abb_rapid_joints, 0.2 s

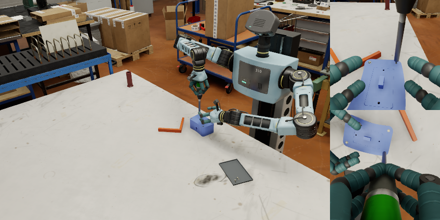R joints 122 53 -99 123 -64 94 -31, 364 -164 205, -2 1 -100, 17 -98 -1, 0, tips 20 -5 125, 19 6 126, -19 10 128, -19 -15 130. L joints 70 41 -92 114 -56 17 -147, 389 -102 106, 0 -96 -29, -100 0 0, 54, tips 19 35 118, 19 -35 118, -19 -35 118, -19 35 118. Torso joints 570. Base. Camera 1352 833 929, -52 -69 -51, -78 63 -6
T_ROB_R: MoveAbsJ [122.3,53.0,-99.4,122.5,-64.2,93.8,-31.2], vmax, fine, tool0;
T_ROB_R: g_MoveTo 0.0;
T_ROB_R: Set_thumb [20.1,-4.6,125.3];
T_ROB_R: Set_index [18.6,5.5,126.2];
T_ROB_R: Set_middle [-18.6,10.4,128.4];
T_ROB_R: Set_ring [-18.6,-15.4,129.7];
T_ROB_L: MoveAbsJ [69.9,40.6,-91.8,114.1,-56.0,17.4,-147.4], vmax, fine, tool0;
T_ROB_L: g_MoveTo 54.1;
T_ROB_L: Set_thumb [18.6,35.0,117.6];
T_ROB_L: Set_index [18.6,-35.3,117.9];
T_ROB_L: Set_middle [-18.6,-34.8,117.6];
T_ROB_L: Set_ring [-18.6,34.7,118.0];
Set_torso [569.7];
Set_base [0.0,0.0,0.0];

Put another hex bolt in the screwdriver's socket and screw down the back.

T_ROB_R: MoveAbsJ [122.4,53.4,-99.3,123.0,-64.1,93.9,-31.2], vmax, fine, tool0;
T_ROB_R: Set_thumb [18.1,9.6,116.6];
T_ROB_R: Set_index [18.6,-21.7,106.6];
T_ROB_R: Set_middle [-18.6,-22.9,104.2];
T_ROB_R: Set_ring [-18.6,22.1,104.0];
T_ROB_L: MoveAbsJ [69.9,40.6,-91.9,114.1,-56.0,17.4,-147.4], vmax, fine, tool0;
T_ROB_L: Set_thumb [18.6,34.8,117.7];
T_ROB_L: Set_index [18.6,-35.6,117.9];
T_ROB_L: Set_middle [-18.6,-35.0,117.8];
T_ROB_L: Set_ring [-18.6,35.0,118.0];
Set_base [0.1,0.0,0.0];
